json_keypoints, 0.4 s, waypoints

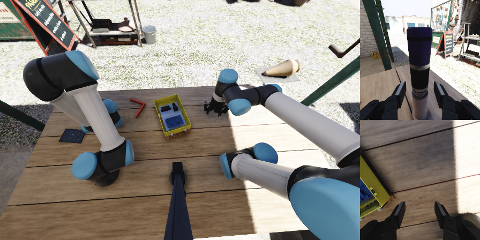R 330 -232 170, 0 0 -100, -22 -98 0, 59. L 523 603 134, 48 84 -26, 87 -50 0, 56. Camera -94 -4 847, 50 -3 -87, -6 -100 0
{"right": {"points": [330.3, -232.3, 290.3, 338.8, -194.1, 170.2, 321.4, -270.7, 170.4]}, "left": {"points": [464.9, 503.0, 164.8, 555.7, 584.3, 133.6, 490.2, 622.3, 134.0]}}

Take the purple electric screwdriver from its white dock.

{"right": {"points": [330.5, -232.3, 290.3, 338.9, -194.2, 170.3, 321.5, -270.7, 170.4]}, "left": {"points": [477.5, 526.1, 165.2, 568.6, 606.9, 133.4, 503.4, 645.3, 134.2]}}
